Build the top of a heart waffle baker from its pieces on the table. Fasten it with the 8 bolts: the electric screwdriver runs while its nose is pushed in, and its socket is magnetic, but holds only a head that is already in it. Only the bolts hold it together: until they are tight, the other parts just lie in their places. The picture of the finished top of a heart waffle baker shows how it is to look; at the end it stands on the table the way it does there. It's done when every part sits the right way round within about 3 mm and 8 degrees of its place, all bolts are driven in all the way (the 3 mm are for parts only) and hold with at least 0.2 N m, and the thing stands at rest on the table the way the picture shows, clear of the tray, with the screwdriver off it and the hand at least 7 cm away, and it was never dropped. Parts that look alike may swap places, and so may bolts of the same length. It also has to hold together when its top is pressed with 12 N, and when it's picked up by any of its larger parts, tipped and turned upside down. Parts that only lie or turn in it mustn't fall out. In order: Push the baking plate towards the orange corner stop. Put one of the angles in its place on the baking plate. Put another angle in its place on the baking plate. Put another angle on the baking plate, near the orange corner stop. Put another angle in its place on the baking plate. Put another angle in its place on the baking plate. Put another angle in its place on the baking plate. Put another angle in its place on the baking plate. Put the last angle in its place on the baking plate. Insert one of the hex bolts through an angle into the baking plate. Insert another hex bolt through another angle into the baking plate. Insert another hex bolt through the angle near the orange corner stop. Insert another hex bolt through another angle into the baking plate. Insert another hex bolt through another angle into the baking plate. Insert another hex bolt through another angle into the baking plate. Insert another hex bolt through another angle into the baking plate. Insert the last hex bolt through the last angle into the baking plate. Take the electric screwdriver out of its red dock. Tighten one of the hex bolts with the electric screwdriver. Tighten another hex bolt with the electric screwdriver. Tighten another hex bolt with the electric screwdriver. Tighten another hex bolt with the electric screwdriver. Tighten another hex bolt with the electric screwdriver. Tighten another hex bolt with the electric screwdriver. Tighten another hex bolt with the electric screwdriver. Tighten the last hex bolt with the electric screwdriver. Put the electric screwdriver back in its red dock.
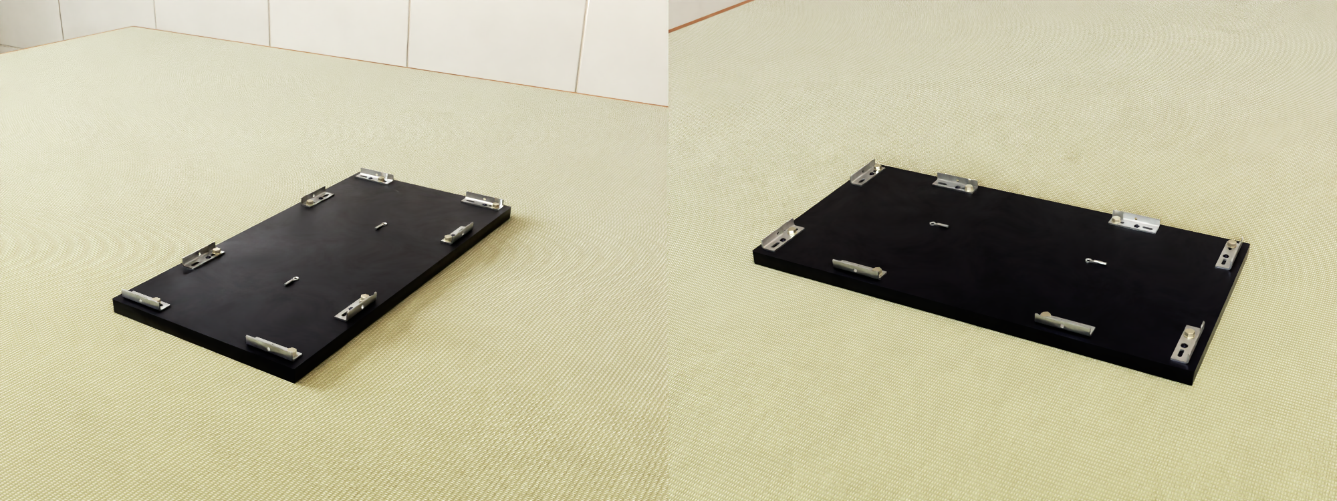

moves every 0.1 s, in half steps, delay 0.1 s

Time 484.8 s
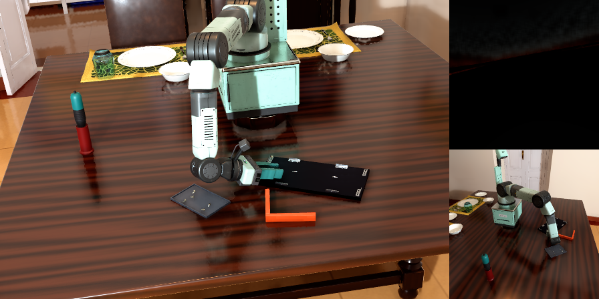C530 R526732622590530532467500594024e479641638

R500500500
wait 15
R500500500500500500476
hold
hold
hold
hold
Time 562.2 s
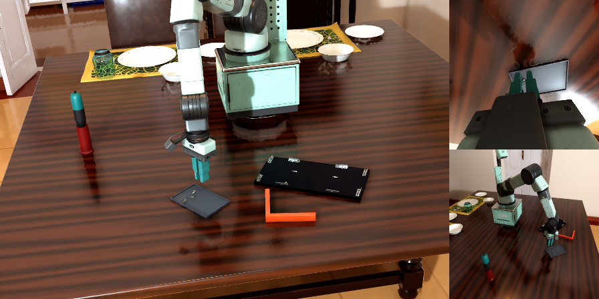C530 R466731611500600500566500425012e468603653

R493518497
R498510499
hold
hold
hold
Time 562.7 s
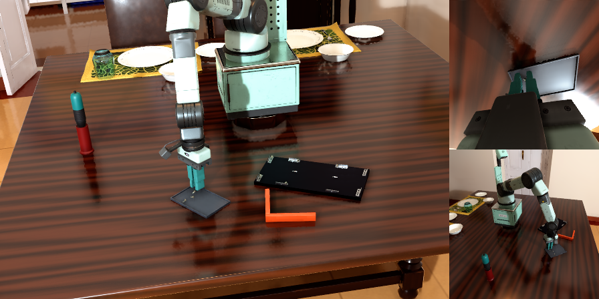C530 R465734611500600499565500424012e467605652

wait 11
R497500497
R495502496
R495508496500498500500
R495512496
R496512499
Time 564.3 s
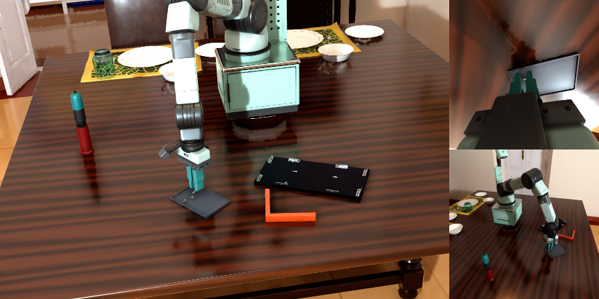C530 R464735610500600499566500425012e467607652

R499510502
R500508500
hold
hold
R502500501500500500488
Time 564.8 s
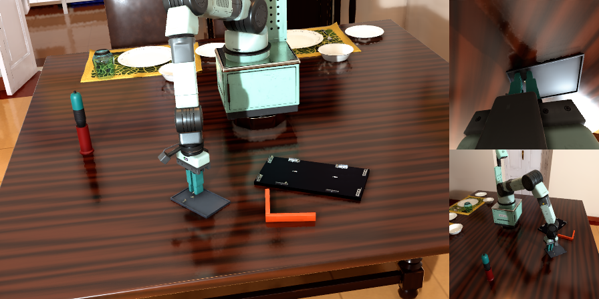C530 R464737610500600499566500425012e467608651

hold
R500500500
hold
hold
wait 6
R502494501
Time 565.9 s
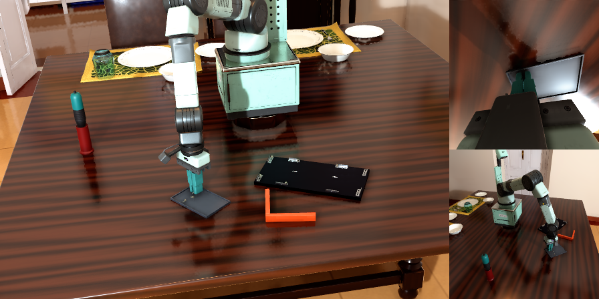C530 R464737610500600499566500425006e467608651

R502486501
R510466502
R521448502
R542442504
R562450508502502501500
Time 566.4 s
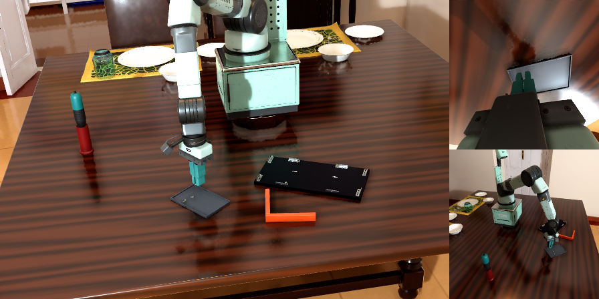C530 R469728610500600499566499425006e470600654

R582468511
R595486515501502498500
R604496520501502498500
R603500522500504500500
R602502520e586486485
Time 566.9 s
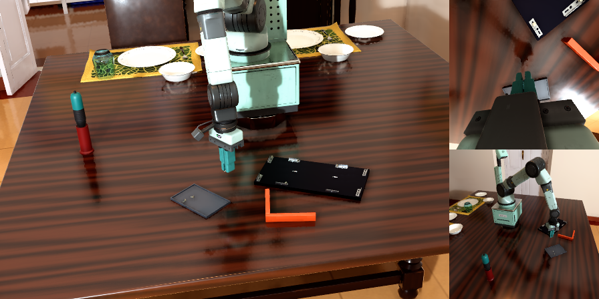C530 R493723615500600500564500423006e488592652

R603502518500502500500
R602498515
R602496515501504498500
R600500514
R600506514500502500500
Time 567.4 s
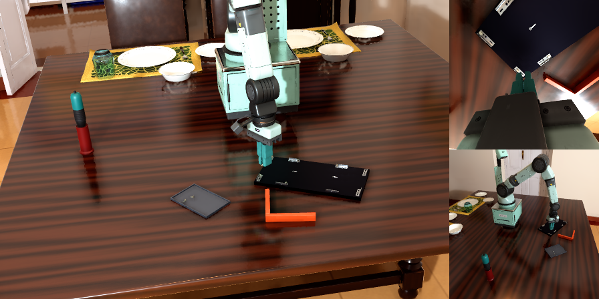C530 R520723619500600500562500422006e509590650

R602512515500502500500
R604516516
R599524516500502500500
R595532517500504500500
R575532513
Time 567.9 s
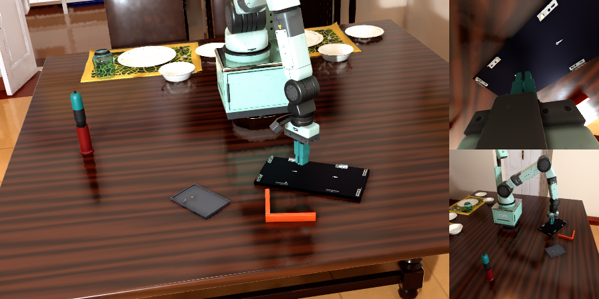C530 R547729623500600500560500420006e530594650

R558532511
R535528505
R517524505
R508514501
R502508501500500500518
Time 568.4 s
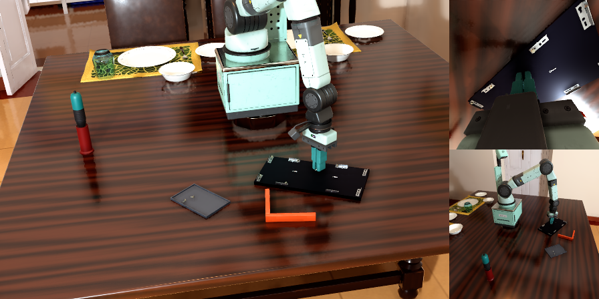C530 R555735625500600500560500420006e538600649

hold
hold
R500500500
hold
hold
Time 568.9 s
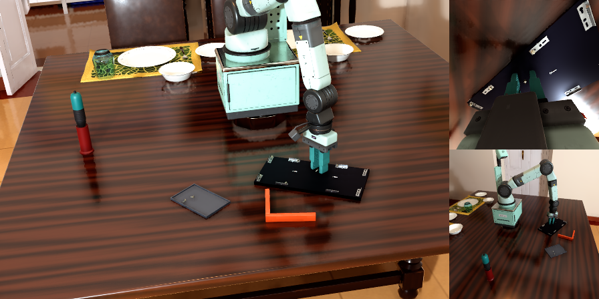C530 R555736625500600500560500420024e539600649

hold
hold
hold
R498498499496500505500
R498496499491500511500
R498494499484500524500
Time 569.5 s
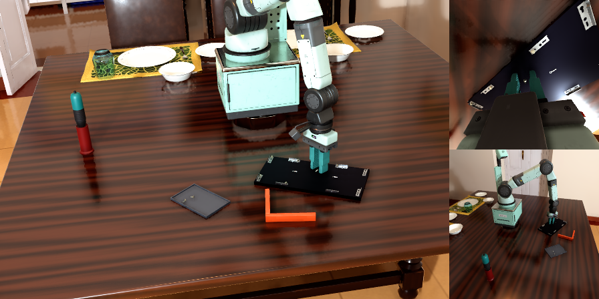C530 R555735625496600497560500420024e543600651

R497494497475500535500
R495492496468500543500
R493492495463500548500
R495492496462500551500
R498492495459500553500
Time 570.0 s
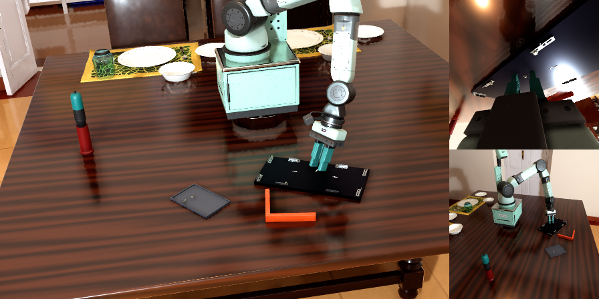C530 R554734625460587471560501420024e583611680

R498492495459500553500
R497492497462500551500
R497494497463500550500
R496496499463500548500
R498500499469498539500
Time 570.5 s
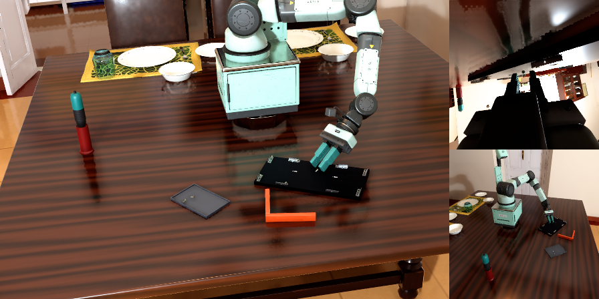C530 R553732624429547448559500420024e600643708

R500502500477498530500
R498502499488500519500
R498502499494500509500
hold
R500500500499500502500
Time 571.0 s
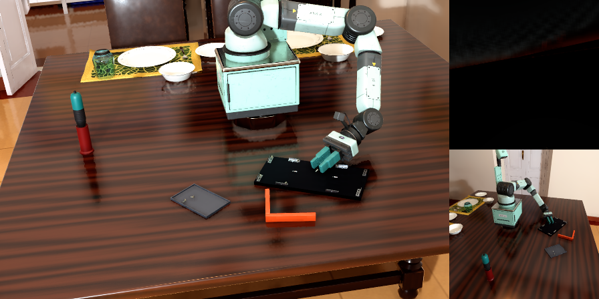C530 R553732624424530443560500420024e600656713

hold
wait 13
R500500500500500500476
hold
hold
hold
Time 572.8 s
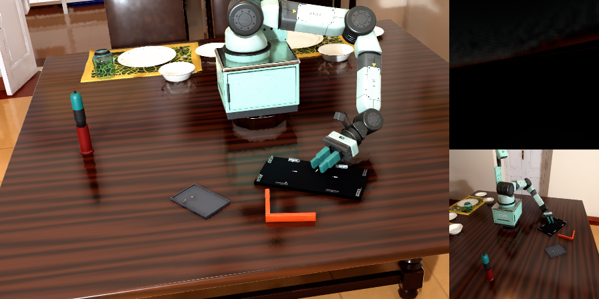C530 R553732624423529443560500420017e600656713

hold
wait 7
R500498500
R500492500
R498482499501500496500
R498468499509500489500
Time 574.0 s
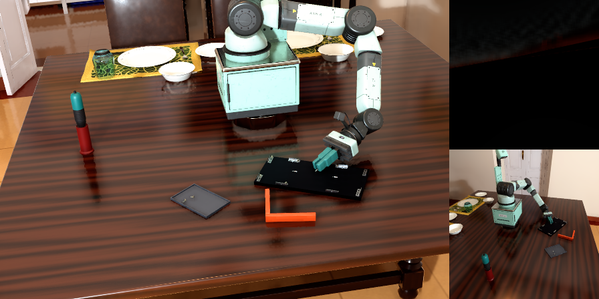C530 R553731624424529443560500420006e600654714

R497460497517500479500
R495472496528502462500
R493488495540504445500
R502498494547510433500
R516502493550518425500e378330337
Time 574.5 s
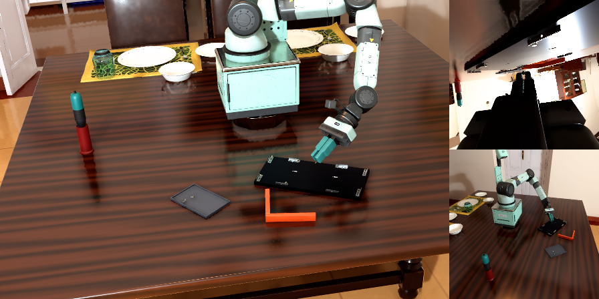C530 R552725623438565456559500419006e592618694

R537504493545534421500e355370342
R559504492538548423500e351416362
R582500490528562425500
R595502495517570438500
R603502496507576455500
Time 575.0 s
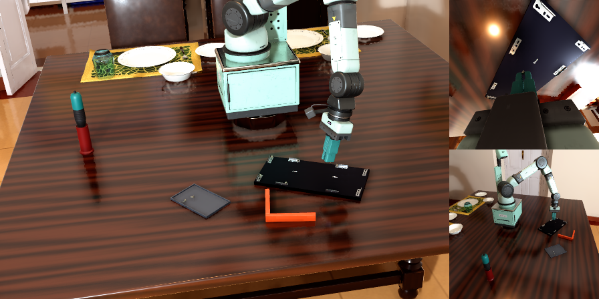C530 R566725621489599496521498402006e559597663

R600502499502574475500
R588502501500562489500
R565504500501546496500
R543504500501530498500
R524502499500518500500
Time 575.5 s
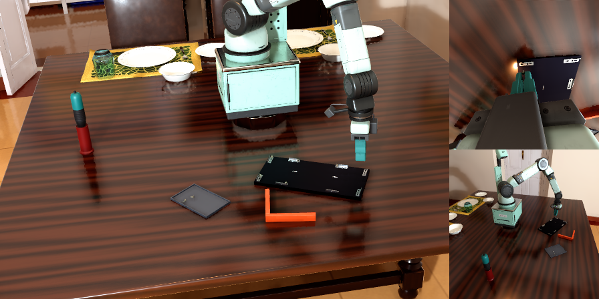C530 R587726620505600499467500406006e566601666

R507504499
R502504501
hold
hold
hold
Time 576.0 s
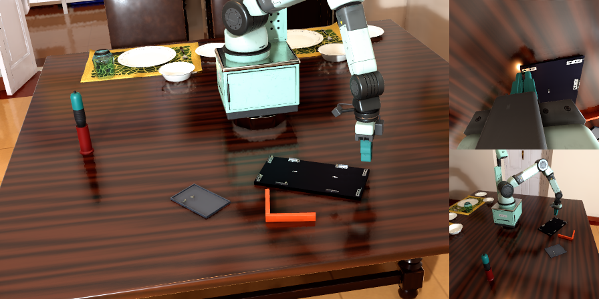C530 R589726620504600498462500407006e567602666

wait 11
R497502501
R494506504
R489512506
R484518507
R488522504
R495524502
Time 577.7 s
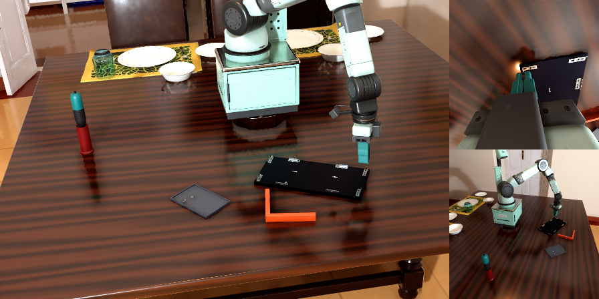C530 R586729621504600498462500407006e566603664

R500522500
R500516500
R500508500
R500504500
R500504500
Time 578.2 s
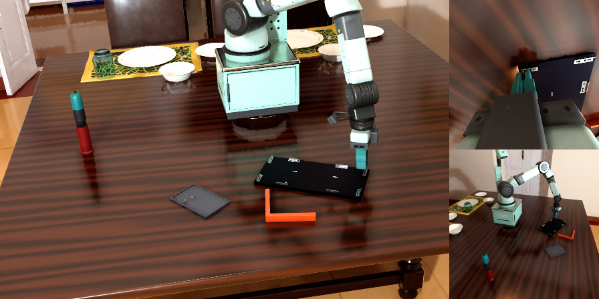C530 R586734622504600498462500407006e567606663

hold
R500502500
hold
hold
hold
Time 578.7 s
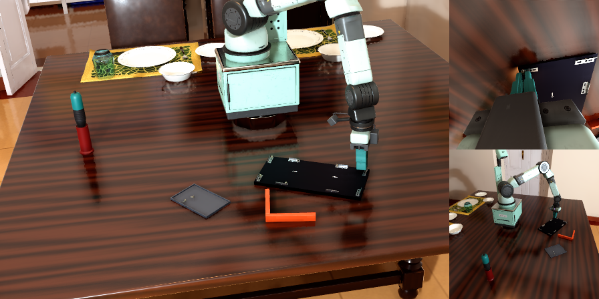C530 R586734622504600498462500407006e567607663

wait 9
R500504500
hold
R499504502
R497502501
R497504501
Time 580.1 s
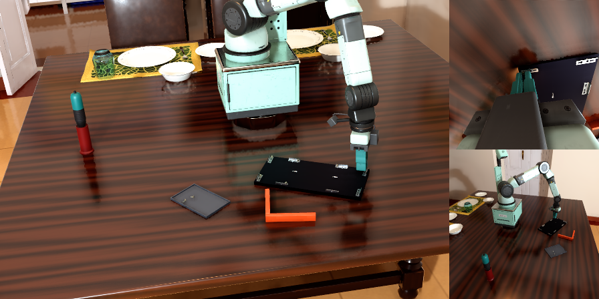C530 R586735622504600498462500407006e567607663

R497502501
R498502499
R498502499
hold
R500502500
hold
R502502501
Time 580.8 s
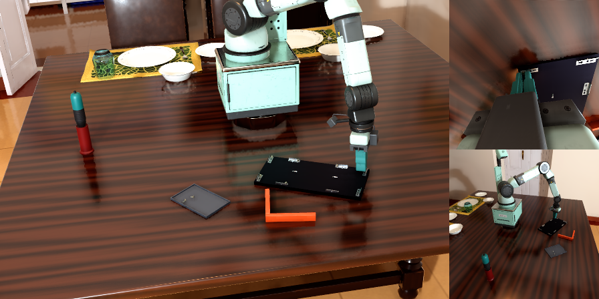C530 R586735622505600498462500407006e567607662

hold
R501504503
hold
R499504504
R497502503
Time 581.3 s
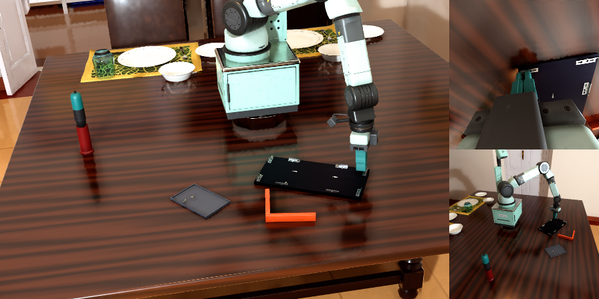C530 R586735622505600498462500407006e567607663

hold
hold
hold
hold
hold
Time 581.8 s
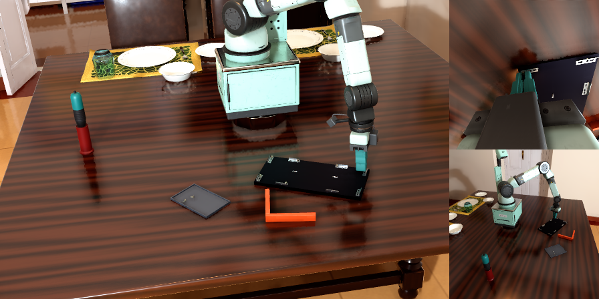C530 R586735622505600498462500407006e566607662

hold
hold
hold
hold
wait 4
R499502502
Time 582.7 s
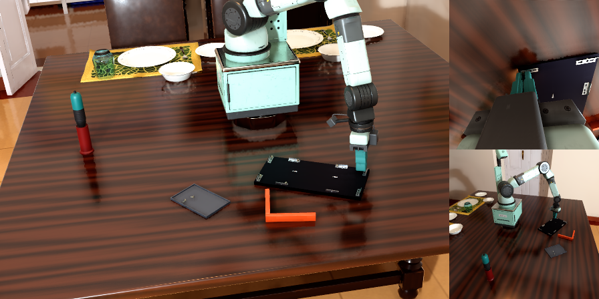C530 R586735622505600498462500407006e566607662

R500502500502500501515
R500502500502500501505
hold
hold
R501498498500500500505
hold
